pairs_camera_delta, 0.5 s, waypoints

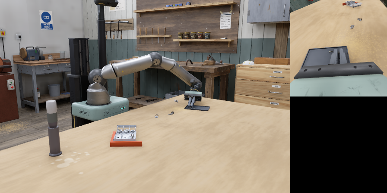R 289 58 1642, -31 63 -71, -94 -7 34, 6. Base. Camera 430, 0 -98 -22

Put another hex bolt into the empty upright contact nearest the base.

position x=-18 y=-50 z=-24 rotation rx=+4.9 ry=-0.2 rz=-1.7 grip=-3 | base forward=+0 left=+0 turn_left=+0.0
